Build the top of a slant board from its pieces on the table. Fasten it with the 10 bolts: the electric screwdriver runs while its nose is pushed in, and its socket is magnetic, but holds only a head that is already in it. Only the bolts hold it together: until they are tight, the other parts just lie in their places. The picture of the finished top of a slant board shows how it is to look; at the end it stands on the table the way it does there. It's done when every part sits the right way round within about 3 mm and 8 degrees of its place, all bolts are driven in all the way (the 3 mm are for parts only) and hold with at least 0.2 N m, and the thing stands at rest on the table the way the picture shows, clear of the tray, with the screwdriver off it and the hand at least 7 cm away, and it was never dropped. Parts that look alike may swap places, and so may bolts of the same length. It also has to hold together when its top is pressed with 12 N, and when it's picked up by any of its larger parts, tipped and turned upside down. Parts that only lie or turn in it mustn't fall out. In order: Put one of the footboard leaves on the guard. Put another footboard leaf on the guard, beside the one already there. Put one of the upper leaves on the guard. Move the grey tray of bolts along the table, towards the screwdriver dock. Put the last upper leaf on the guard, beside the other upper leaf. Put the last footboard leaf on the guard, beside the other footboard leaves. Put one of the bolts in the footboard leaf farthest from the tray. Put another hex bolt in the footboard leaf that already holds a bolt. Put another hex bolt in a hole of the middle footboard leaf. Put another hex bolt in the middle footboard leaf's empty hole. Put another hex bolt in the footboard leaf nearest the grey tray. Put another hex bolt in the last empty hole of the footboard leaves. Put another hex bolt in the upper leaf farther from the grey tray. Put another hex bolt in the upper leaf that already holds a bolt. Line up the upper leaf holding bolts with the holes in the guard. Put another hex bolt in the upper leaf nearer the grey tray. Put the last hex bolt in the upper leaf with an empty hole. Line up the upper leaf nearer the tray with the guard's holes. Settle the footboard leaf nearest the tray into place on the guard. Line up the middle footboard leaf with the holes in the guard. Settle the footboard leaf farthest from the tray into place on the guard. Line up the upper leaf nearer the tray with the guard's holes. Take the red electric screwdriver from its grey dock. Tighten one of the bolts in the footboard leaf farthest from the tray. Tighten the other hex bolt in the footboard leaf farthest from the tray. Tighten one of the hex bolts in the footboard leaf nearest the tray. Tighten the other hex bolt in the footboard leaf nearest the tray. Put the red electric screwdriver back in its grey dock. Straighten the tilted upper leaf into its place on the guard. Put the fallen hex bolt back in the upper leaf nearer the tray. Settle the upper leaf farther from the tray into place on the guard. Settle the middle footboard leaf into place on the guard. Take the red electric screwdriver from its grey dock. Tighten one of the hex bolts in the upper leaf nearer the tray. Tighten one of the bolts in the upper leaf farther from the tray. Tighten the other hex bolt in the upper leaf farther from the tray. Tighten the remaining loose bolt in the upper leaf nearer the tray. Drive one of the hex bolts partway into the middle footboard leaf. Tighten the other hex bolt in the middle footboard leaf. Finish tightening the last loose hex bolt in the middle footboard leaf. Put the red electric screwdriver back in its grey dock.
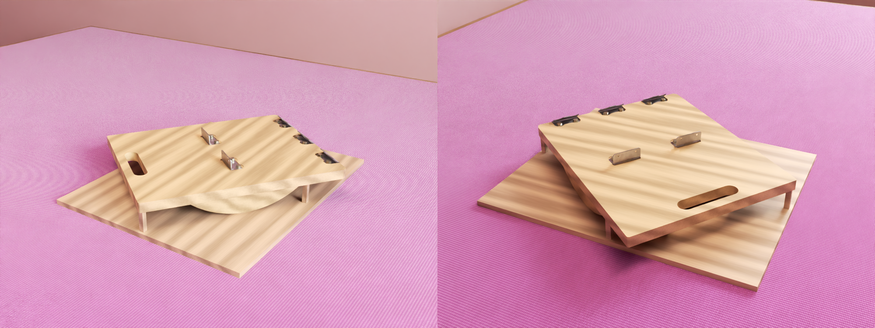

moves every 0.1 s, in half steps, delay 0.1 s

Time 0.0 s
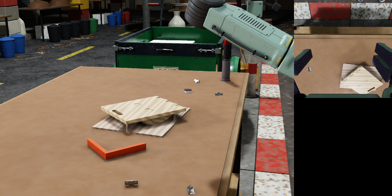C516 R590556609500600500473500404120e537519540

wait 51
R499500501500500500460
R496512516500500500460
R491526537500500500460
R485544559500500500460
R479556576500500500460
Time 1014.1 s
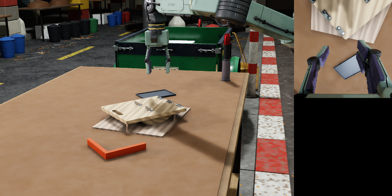C516 R508582636502600497403503522060e562523566

R553476566501550499500
R550478563500550500500
R550478566501550501500
R551478567503550500500
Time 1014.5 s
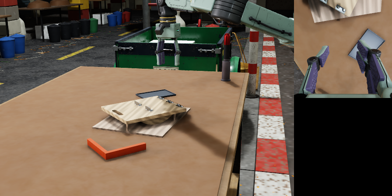C516 R519577650501600497417503556060e560521572

R550476569501550499500e487502541
R547476566500550500500
R550474566500550500500
R552474564501550499500
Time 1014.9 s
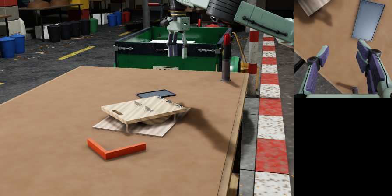C516 R529572664500600497443502582060e558521580

R552478561501550499500
R547482560501548499500
R549478561501550499500
R547474563501550499500
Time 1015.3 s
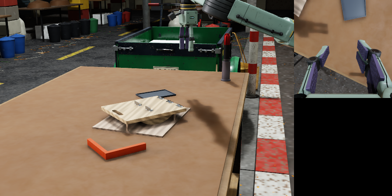C516 R540567677500600498476502597060e556519590

R549474564501550501500
R552474564501550501500
R553472566501552499500
R553474563501550499500
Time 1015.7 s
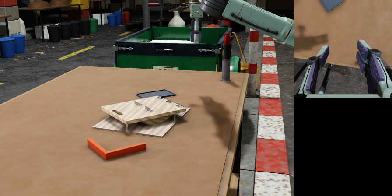C516 R551561690499600499514501599060e556518603

R554476564501550499500
R556476569501548499500
R554478567500544500500e512502575
R559482569501538501500
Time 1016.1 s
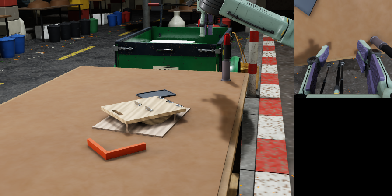C516 R562556704500600499548501588060e557517617

R561486572501532499500
R564492572500520500500
R568496576500512500500
R571498576501506501500
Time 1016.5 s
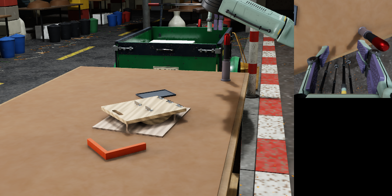C516 R575553719500600499567501574060e562517634

R577496576
R566496559
R548500540
R522500520
